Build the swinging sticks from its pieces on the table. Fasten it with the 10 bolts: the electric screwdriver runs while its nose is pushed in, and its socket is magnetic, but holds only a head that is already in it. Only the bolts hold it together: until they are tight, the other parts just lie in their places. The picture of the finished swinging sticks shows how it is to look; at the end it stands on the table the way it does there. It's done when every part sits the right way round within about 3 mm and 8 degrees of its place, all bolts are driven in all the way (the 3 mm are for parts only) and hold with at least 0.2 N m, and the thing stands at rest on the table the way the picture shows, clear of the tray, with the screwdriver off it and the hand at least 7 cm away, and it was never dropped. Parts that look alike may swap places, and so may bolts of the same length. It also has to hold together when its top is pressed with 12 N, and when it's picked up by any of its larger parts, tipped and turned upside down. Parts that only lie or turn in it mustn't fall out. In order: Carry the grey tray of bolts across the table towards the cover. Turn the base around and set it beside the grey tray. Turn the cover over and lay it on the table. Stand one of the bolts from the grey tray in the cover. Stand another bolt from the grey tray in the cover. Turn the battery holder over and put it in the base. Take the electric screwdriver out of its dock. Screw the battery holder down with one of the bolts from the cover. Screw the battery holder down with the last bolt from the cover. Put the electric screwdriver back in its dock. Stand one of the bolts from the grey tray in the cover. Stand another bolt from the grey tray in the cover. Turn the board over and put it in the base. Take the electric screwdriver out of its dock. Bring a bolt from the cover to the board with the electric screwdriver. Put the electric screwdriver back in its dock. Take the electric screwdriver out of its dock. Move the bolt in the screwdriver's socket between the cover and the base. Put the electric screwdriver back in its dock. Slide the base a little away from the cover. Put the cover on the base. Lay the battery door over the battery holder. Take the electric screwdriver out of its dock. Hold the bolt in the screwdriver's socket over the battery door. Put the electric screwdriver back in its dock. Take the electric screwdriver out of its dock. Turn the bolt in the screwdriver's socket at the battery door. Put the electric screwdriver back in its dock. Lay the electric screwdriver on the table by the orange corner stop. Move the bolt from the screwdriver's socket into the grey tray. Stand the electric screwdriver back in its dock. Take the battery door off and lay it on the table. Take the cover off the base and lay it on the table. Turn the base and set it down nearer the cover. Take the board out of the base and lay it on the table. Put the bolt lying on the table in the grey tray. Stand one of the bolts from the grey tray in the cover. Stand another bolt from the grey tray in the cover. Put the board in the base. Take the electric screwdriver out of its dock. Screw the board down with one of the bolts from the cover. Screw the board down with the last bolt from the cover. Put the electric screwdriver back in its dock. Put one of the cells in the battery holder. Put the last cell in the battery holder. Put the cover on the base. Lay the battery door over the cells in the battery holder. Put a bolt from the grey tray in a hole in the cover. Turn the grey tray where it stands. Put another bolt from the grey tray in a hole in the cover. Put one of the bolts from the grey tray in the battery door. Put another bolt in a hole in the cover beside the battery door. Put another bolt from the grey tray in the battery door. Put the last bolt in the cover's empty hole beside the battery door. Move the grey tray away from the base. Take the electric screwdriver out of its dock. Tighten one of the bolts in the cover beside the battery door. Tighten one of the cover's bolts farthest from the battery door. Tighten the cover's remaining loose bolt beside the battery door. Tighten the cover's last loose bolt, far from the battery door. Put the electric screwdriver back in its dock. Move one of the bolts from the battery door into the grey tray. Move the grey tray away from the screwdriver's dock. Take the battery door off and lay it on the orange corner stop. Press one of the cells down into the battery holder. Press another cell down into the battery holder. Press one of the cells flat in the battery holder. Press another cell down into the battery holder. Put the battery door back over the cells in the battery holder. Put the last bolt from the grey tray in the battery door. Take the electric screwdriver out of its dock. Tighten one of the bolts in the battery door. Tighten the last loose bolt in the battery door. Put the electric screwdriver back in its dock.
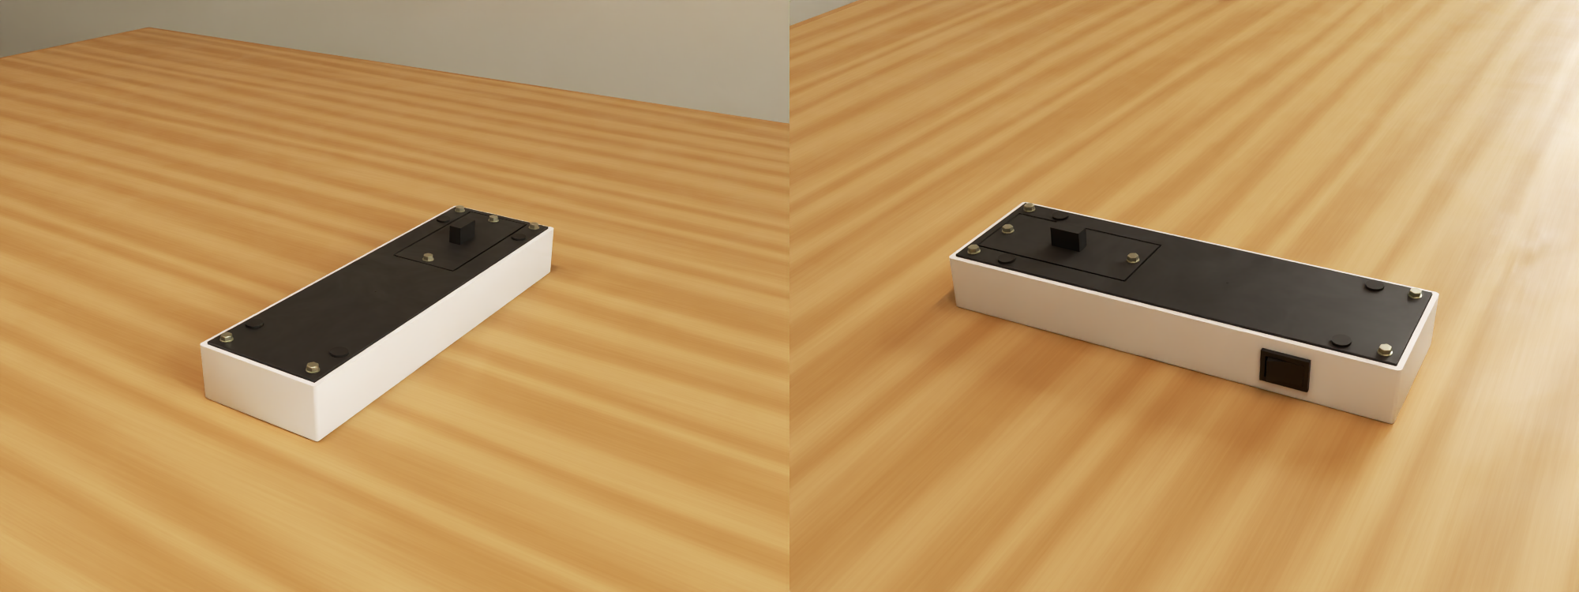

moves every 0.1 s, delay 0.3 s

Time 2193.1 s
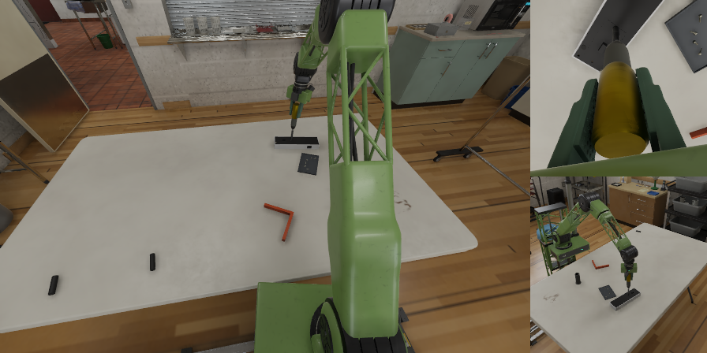C548 R536641483490599491578502437034e545517389 E502548

hold
hold
hold
hold
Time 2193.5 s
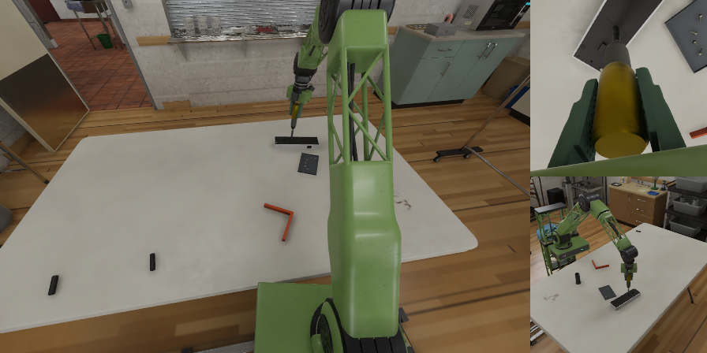C548 R536641483490599491578502437034e545517389 E502548

hold
hold
hold
hold
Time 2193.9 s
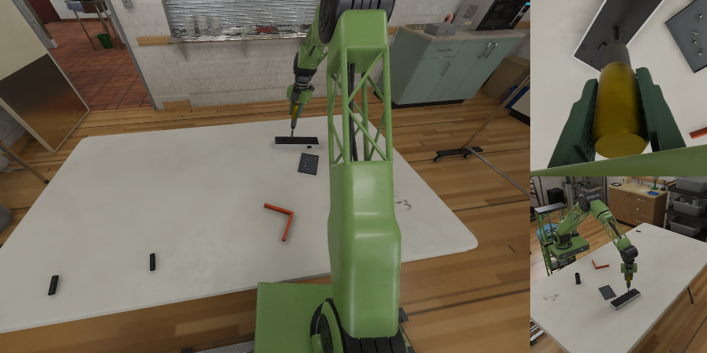C548 R536641483490599491578502437034e545517389 E502548

hold
hold
hold
hold
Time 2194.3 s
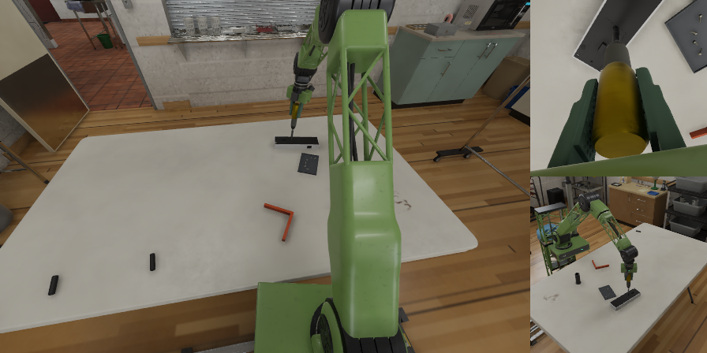C548 R536641483490599491578502437034e545517389 E502548

hold
hold
hold
hold
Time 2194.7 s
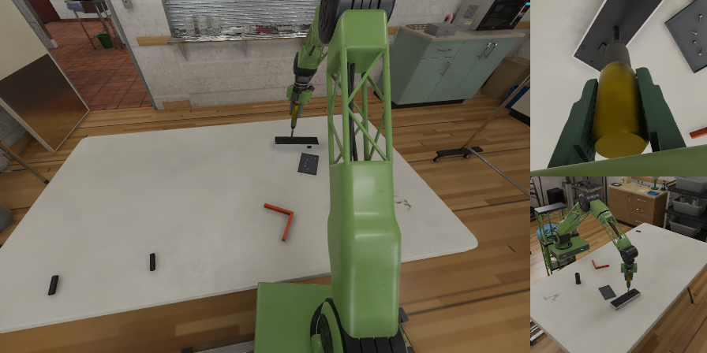C548 R536641483490599491578502437034e545517389 E502548

hold
hold
hold
hold
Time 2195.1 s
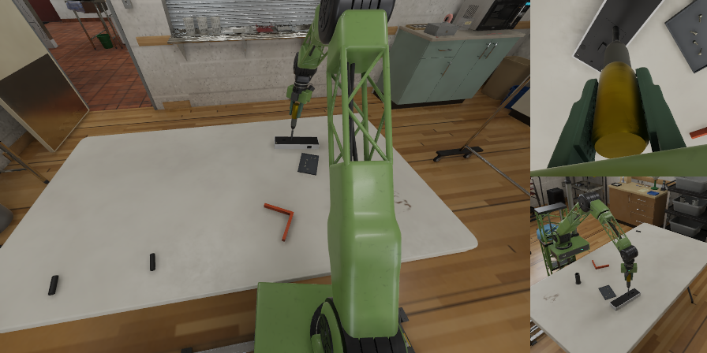C548 R536641483490599491578502437034e545517389 E502548

hold
hold
hold
R501499500
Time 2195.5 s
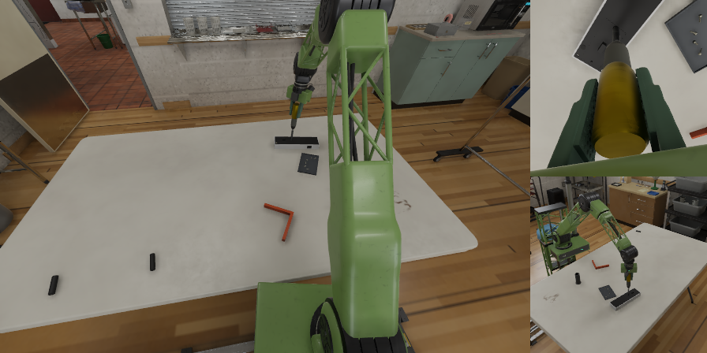C548 R536641483490599491578502437034e545517389 E502548

hold
R500499500499500500500
R500499500
hold
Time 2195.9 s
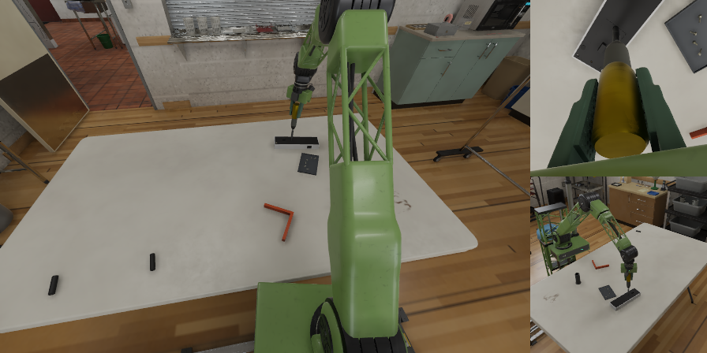C548 R536641483490599491578502437034e545517389 E502548

hold
hold
hold
hold
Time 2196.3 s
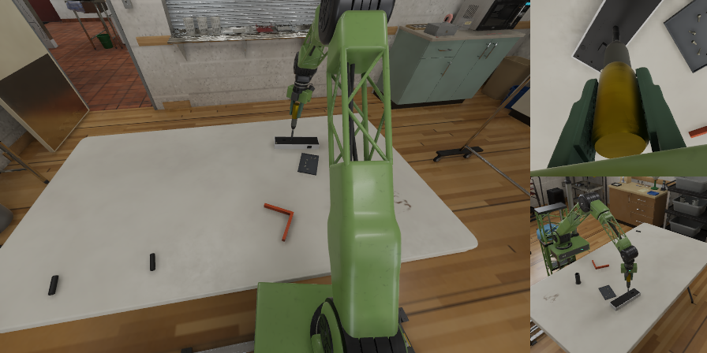C548 R536641483490599490578501437034e545518389 E502548

hold
hold
R501499501
hold
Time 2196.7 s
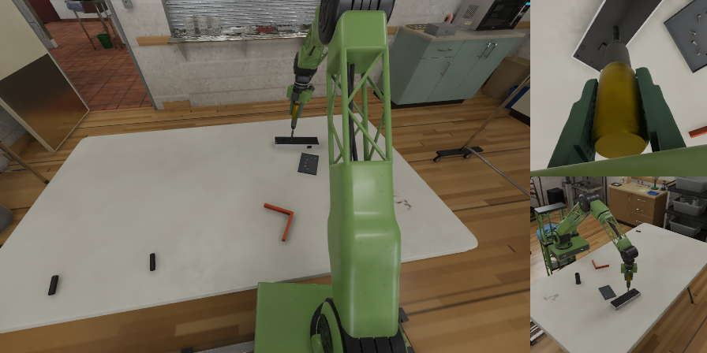C548 R536641483491599490578501437034e545518389 E502548

hold
hold
hold
hold
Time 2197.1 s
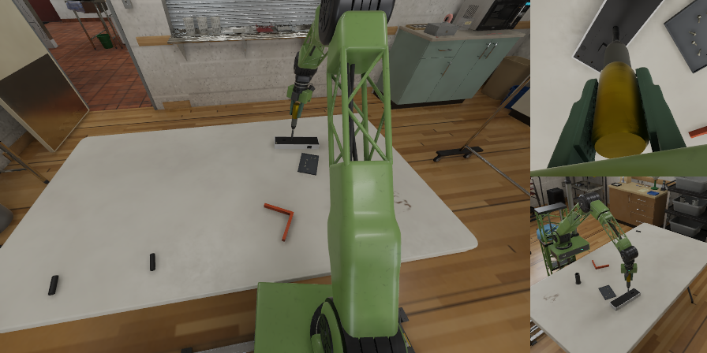C548 R537641483490599490578501437034e545518390 E502548

hold
hold
hold
hold
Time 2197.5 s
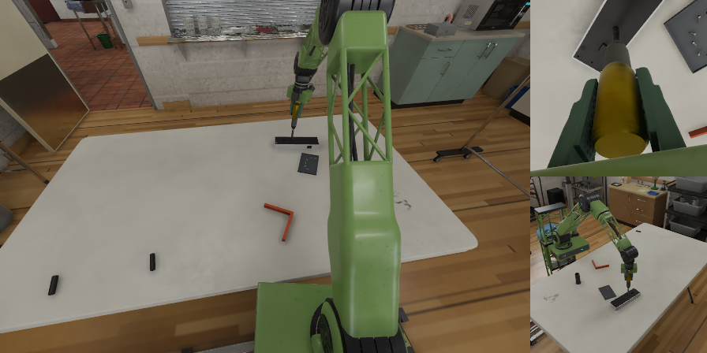C548 R537641483490599490578501437034e545518390 E502548

R500500500
hold
R500501500
hold
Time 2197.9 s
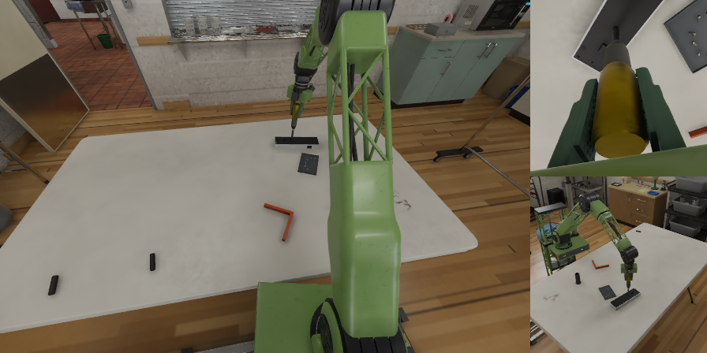C548 R537641483491599490578501437034e545518390 E502548

hold
hold
hold
hold
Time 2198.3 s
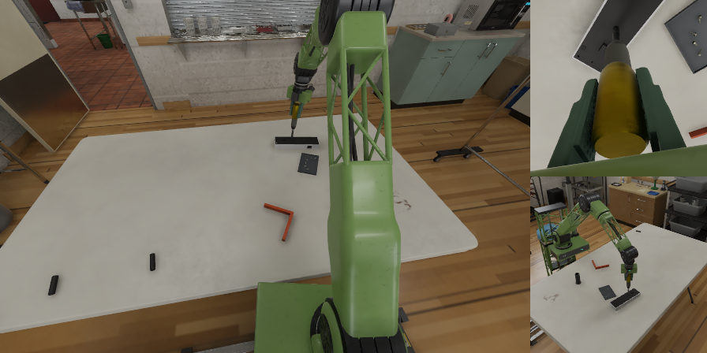C548 R537642483490599490578501437034e545518390 E502548

hold
hold
hold
hold
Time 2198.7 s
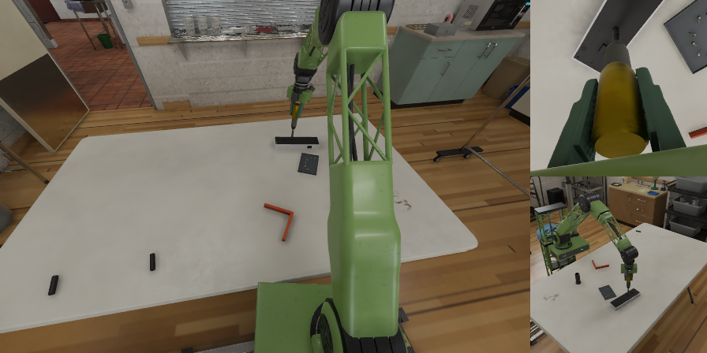C548 R537642483491599490578501437034e545518390 E502548

R499501500
R500500500
hold
R500502499
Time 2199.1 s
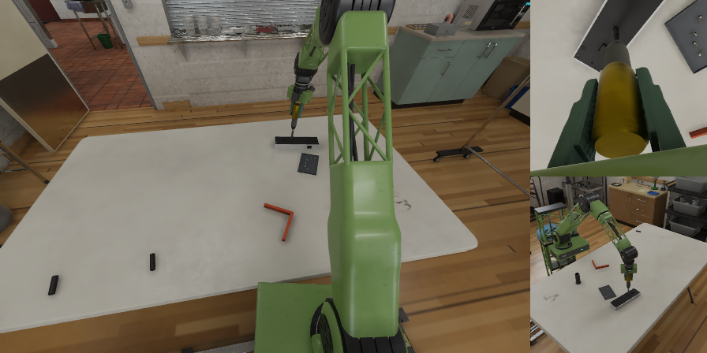C548 R537642483490599490578501437034e545518390 E502548

R500501500
hold
hold
hold
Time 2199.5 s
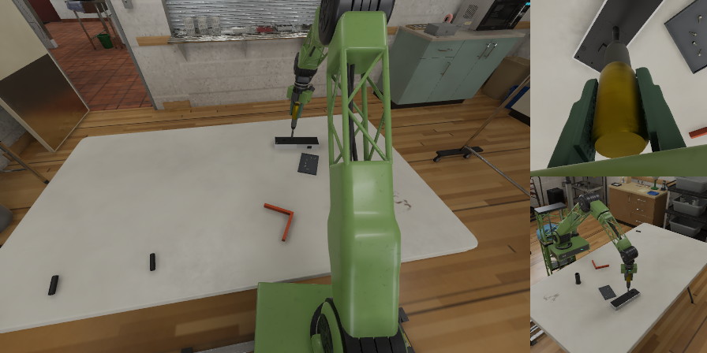C548 R537642483490599490578501437034e545518390 E502548

R499501500501500502500
hold
hold
R500501500
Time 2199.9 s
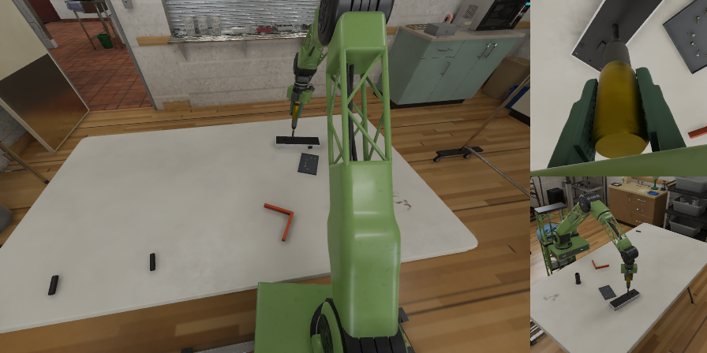C548 R537642483491599490578500437034e545518390 E502548

hold
hold
hold
hold
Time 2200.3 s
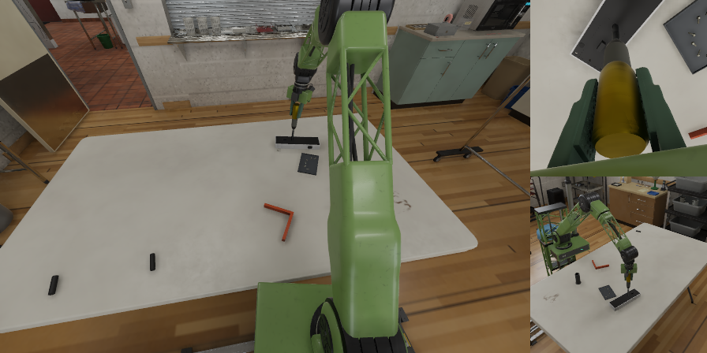C548 R537642483491599490578501437034e545518390 E502548

hold
hold
hold
hold
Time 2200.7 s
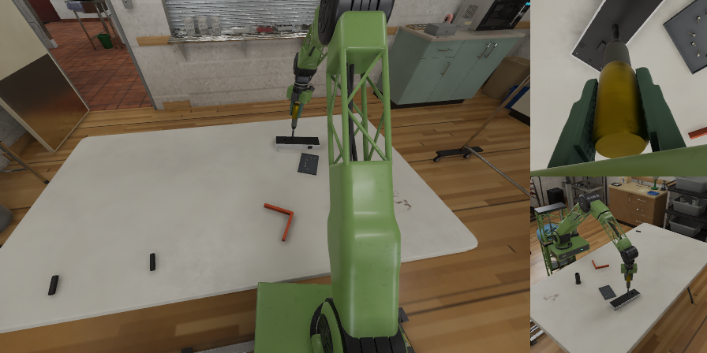C548 R537642483491599490578501437034e545518390 E502548

hold
hold
hold
hold
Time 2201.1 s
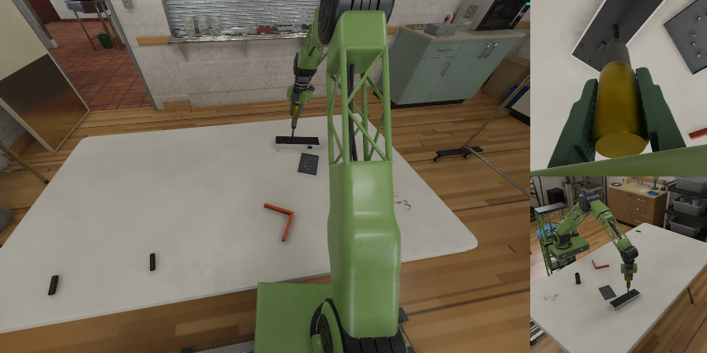C548 R537642483491599490578501437034e545518390 E502548

hold
hold
hold
hold
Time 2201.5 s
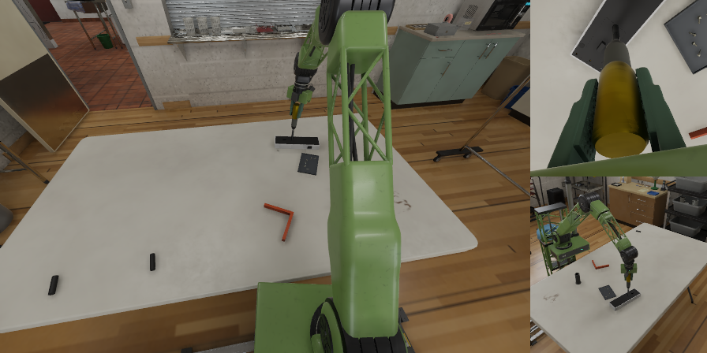C548 R537642483490599490578501437034e545518390 E502548

hold
hold
hold
hold
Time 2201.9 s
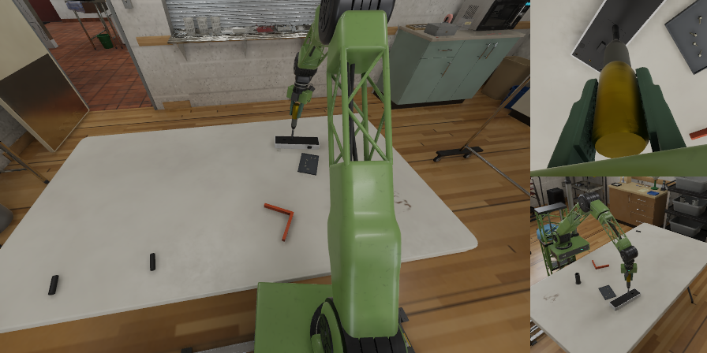C548 R537642483490599491578502437034e545518390 E502548

hold
R500501500500501499500
R500501500500506499500
R500501500500508499500
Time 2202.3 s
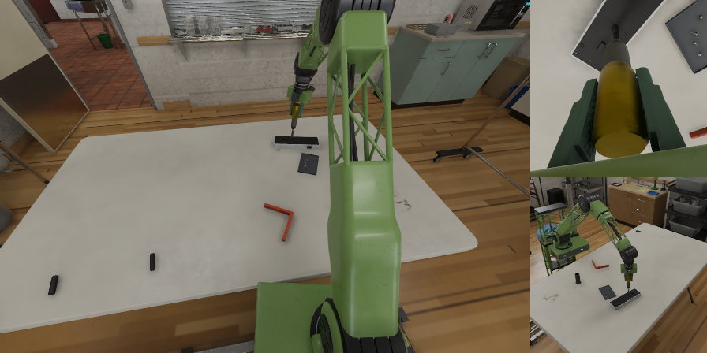C548 R537642483490599490578502437034e545518390 E502548

R500501500500505499500
hold
R500499500
hold
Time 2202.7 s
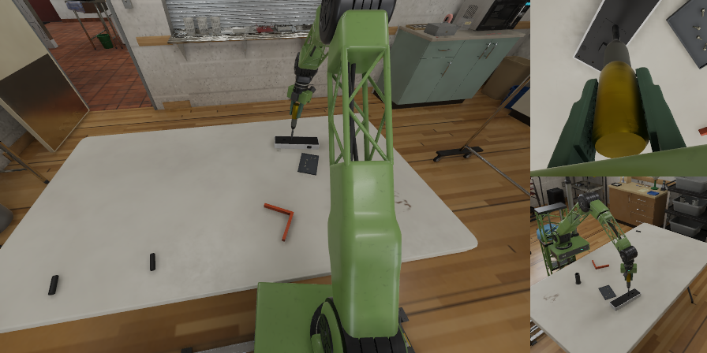C548 R536642483489599492573502431034e545518389 E502548

R500498500
R500497500
hold
hold
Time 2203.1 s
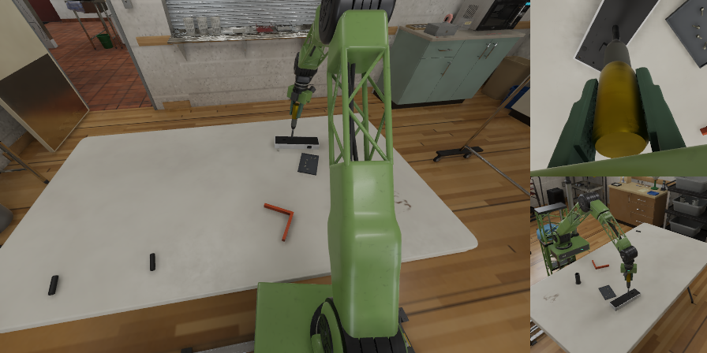C548 R536641483490599491572501431034e545518389 E502548

hold
hold
hold
hold
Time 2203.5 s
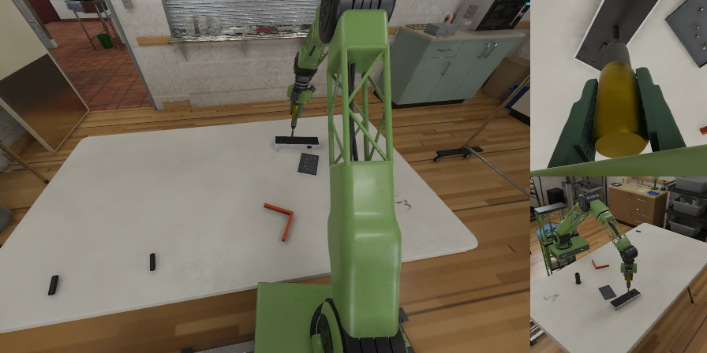C548 R536641483490599491572501431034e545517389 E502548

hold
hold
hold
hold
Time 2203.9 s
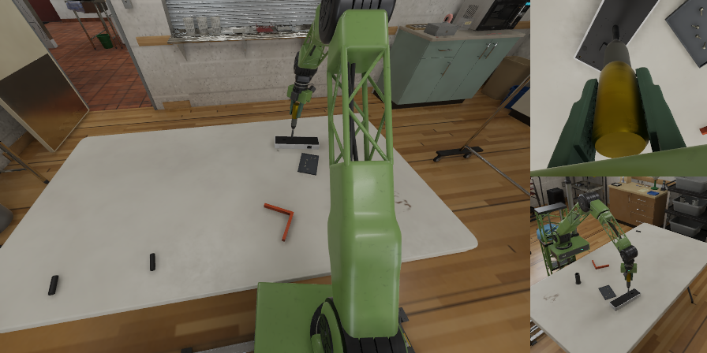C548 R536641483490599491572501431034e545517389 E502548

hold
hold
hold
hold
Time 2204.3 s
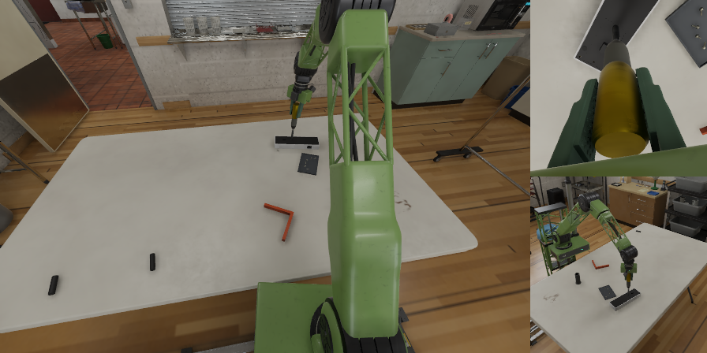C548 R536641483490599491572501431034e545517389 E502548

hold
hold
hold
hold
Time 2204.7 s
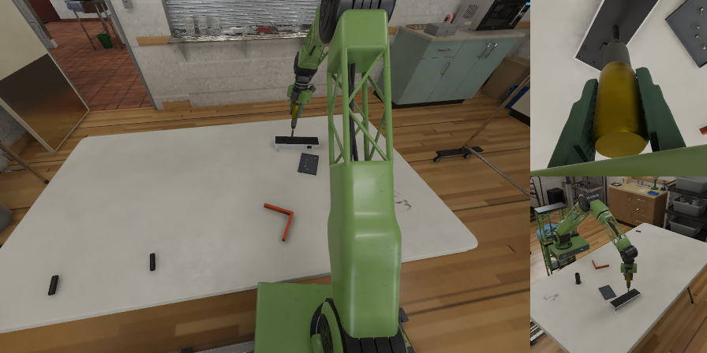C548 R536641483490599491572501431034e545517389 E502548

hold
hold
hold
hold
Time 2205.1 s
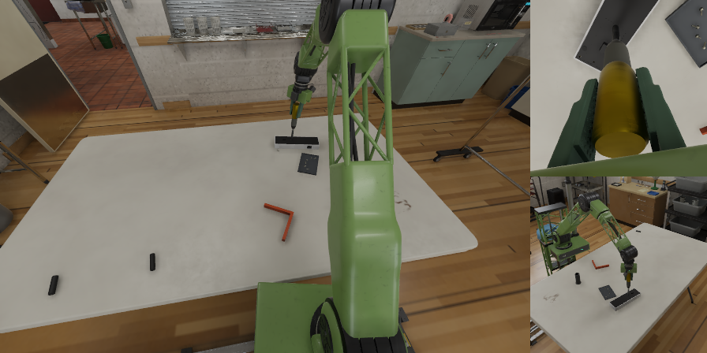C548 R536641483490599491572501431034e545517389 E502548

hold
hold
hold
R501499501
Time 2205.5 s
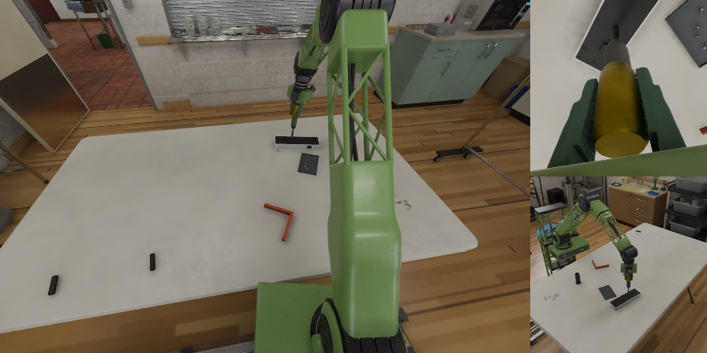C548 R536641483490599491572501431034e545517389 E502548

hold
R501499501
R500499501
hold
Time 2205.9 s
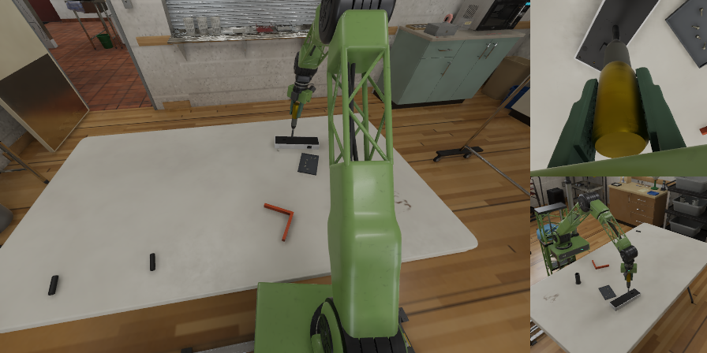C548 R537641483490599491572501431034e545517389 E502548

hold
hold
hold
hold
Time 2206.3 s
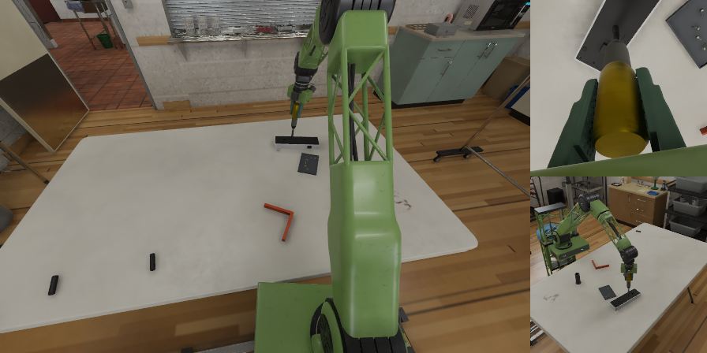C548 R537641484490599491572501431034e545518389 E502548

hold
hold
hold
R501500500
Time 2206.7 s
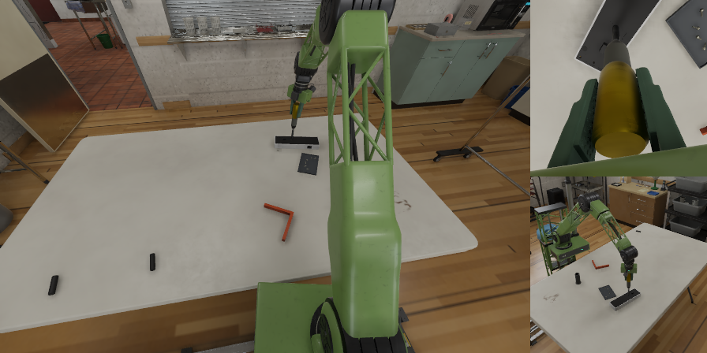C548 R537641484490599491572501431034e545518389 E502548

hold
hold
hold
hold
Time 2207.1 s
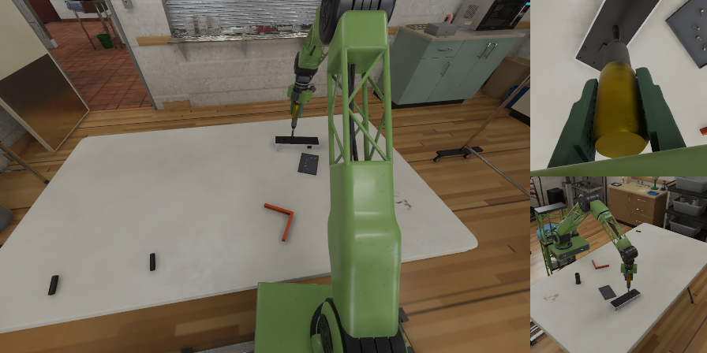C548 R537641484490599491572501431034e545518389 E502548

hold
hold
hold
hold
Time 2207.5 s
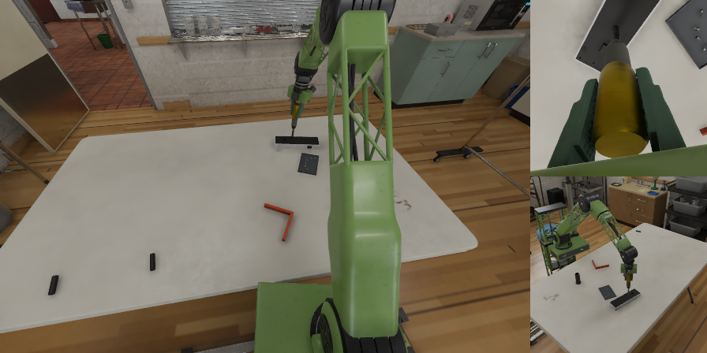C548 R537641484490599491572501431034e545518389 E502548

hold
hold
R500500500
hold
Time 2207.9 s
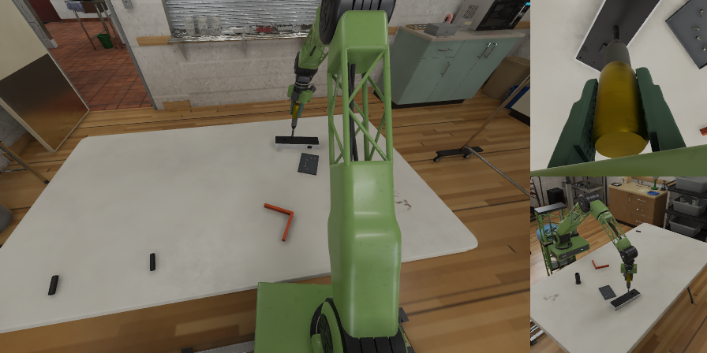C548 R537641484490599491572501431034e545518389 E502548

R500500500
R500500500
hold
hold
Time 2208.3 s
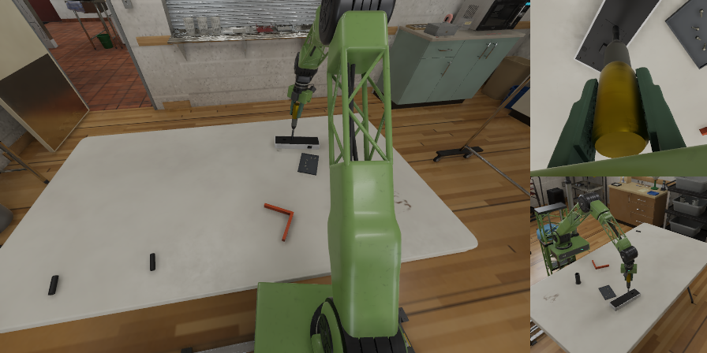C548 R537641484490599491572501431034e545518390 E502548

hold
hold
hold
hold
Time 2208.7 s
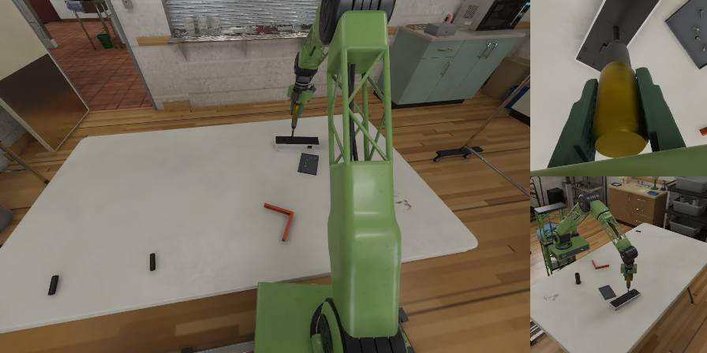C548 R537641484490599491572501431034e545518390 E502548

hold
hold
hold
hold
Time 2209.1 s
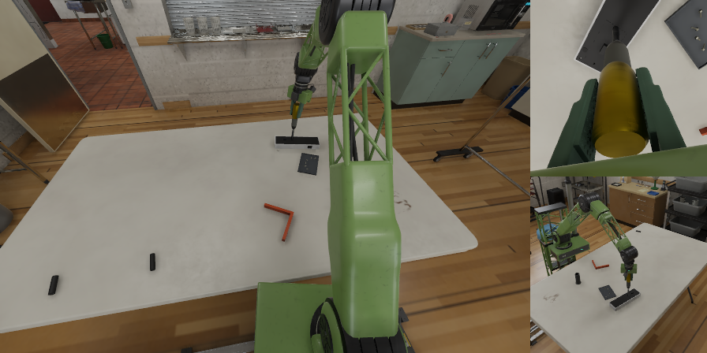C548 R537641484490599491572501431034e545518390 E502548

hold
hold
hold
hold
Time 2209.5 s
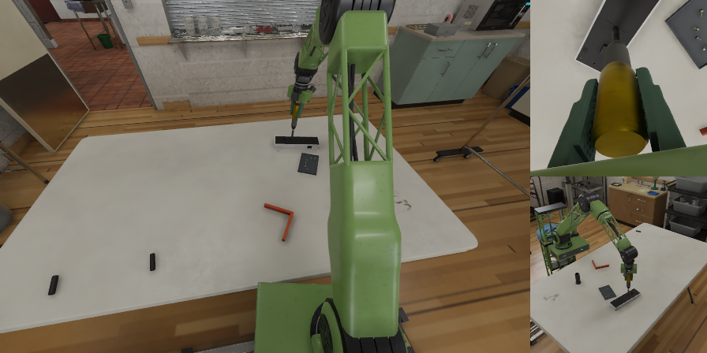C548 R537641484490599491572501431034e545518390 E502548

R500501500
hold
hold
hold
